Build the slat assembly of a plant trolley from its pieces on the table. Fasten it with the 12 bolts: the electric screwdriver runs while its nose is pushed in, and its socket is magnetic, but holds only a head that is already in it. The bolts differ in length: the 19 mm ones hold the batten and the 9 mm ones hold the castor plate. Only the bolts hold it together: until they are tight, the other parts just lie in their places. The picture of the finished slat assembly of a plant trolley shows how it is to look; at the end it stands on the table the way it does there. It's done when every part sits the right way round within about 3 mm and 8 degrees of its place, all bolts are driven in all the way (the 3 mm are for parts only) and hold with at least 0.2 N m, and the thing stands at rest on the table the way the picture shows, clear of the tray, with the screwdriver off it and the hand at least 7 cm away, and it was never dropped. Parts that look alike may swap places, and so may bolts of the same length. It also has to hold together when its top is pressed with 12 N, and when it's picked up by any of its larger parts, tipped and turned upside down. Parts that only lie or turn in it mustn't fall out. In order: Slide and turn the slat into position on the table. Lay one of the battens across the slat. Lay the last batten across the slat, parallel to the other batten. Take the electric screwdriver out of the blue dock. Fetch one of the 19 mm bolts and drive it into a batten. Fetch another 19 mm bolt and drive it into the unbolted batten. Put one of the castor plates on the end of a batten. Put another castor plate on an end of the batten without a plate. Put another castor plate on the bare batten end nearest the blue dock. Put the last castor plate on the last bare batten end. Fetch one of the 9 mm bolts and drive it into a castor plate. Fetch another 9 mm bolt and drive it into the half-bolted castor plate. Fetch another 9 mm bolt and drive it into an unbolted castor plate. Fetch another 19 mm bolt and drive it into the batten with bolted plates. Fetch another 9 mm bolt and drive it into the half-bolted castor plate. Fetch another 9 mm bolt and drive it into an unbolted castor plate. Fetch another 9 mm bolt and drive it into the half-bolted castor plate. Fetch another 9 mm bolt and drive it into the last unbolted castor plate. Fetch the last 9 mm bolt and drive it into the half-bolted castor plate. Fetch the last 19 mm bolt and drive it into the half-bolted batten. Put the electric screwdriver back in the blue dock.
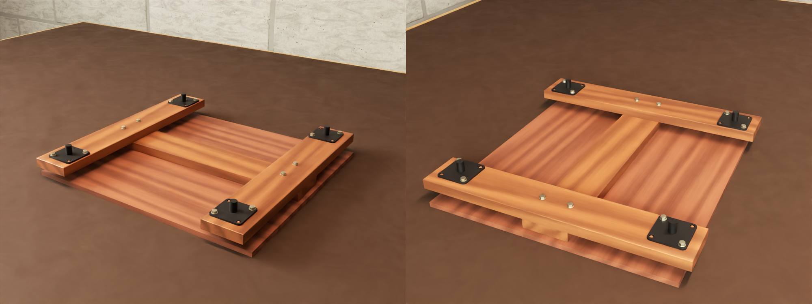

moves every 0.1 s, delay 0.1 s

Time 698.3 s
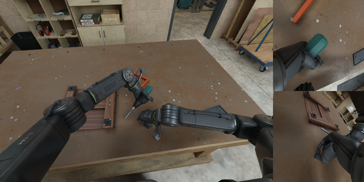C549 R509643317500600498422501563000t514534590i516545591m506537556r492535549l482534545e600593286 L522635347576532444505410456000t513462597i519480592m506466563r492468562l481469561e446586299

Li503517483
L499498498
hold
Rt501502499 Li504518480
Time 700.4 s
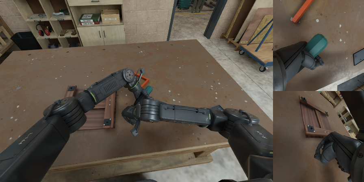C549 R491635320501600499424502565000t515534590i516545591m506537556r492535549l482534545e584598295 L522635347576532444505410456000t513462597i518480592m506466563r492468562l481469561e446586299

R462499519
R467500518t500503498
R474501514e474498510
R482500509 Li503517483
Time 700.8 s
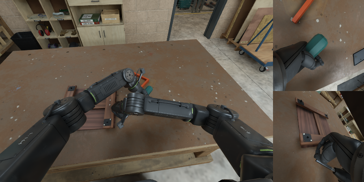C549 R479635326502600498424502565000t515534590i517544592m506537556r492535549l482534545e572599300 L522635347576532444505410456000t513462597i518480592m506466563r492468562l481469561e446586299

hold
hold
R499499500 Li504518480
hold
hold
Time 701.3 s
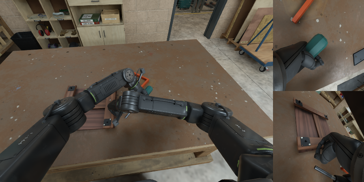C549 R476635328501600499424502565000t515534590i517544592m506537556r492535549l482534545e568598302 L522635347576532444505410456000t513462597i518480592m506466563r492468562l481469561e446586299

Li504517482
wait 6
R504503497
R509507493
R515513488
R520518485 Li503517483
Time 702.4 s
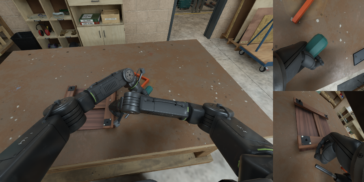C549 R477636327501600499424502565000t515534590i517544592m506537556r492535549l482534545e569598301 L522635347576532444505410456000t513462597i519480592m506466563r492468562l481469561e446586299

R521517487500501500500
R518512493
R512506497 Li504518480
R506503499
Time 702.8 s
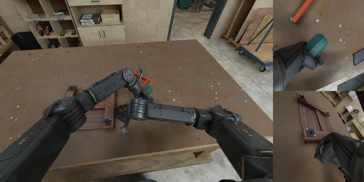C549 R483641324501600499424501565000t515534590i517544592m506537556r492535549l482534545e575600298 L522635347576532444505410456000t513462597i518479593m506466563r492468562l481469561e446586299

hold
R500499499t501503499 Li503517482
hold
hold
